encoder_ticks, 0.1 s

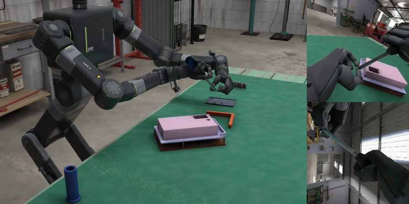R joints 51 -4 -80 81 -57 -74 33, 562 109 253, 89 -44 -10, 41 71 57, 0, tips 16 47 122, 23 58 124, 6 53 124, -10 37 75, -22 36 73. L joints 40 33 -20 60 108 -69 -19, 560 214 151, -20 -83 -52, -92 34 -18, 2, tips 18 -35 106, 18 -60 108, 7 -43 74, -10 -40 66, -21 -38 59. Torso joints 311. Base. Camera 1086 -1271 719, -46 81 -37, 87 49 -1
2627,2008,1141,2965,1397,1206,2421,0,16,47,122,23,58,124,6,53,124,-10,37,75,-22,36,73,2501,2428,1816,2735,3276,1265,1835,2,18,-35,106,18,-60,108,7,-43,74,-10,-40,66,-21,-38,59,311,0,0,2048

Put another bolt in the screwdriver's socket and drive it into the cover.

2627,2008,1143,2968,1402,1206,2418,0,16,53,120,23,56,123,6,50,123,-10,41,66,-21,39,60,2500,2428,1817,2736,3277,1265,1836,2,18,-34,107,18,-60,108,7,-43,74,-10,-40,66,-21,-39,59,311,0,0,2048
